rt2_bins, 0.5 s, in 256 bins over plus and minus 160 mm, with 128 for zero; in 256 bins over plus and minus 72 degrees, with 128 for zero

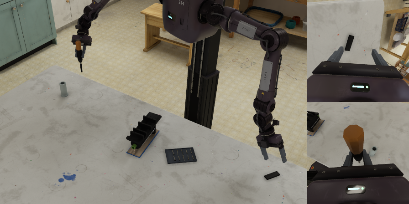R 465 -470 239, 54 54 -64, 71 -71 0, 28. L 113 702 104, -3 52 -86, -4 86 52, 89. Base. Camera 1302 1258 1332, -50 -62 -61, -78 62 1

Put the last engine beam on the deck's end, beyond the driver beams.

0 128 128 128 128 128 128 254 131 132 117 121 74 187 48 128 128 128
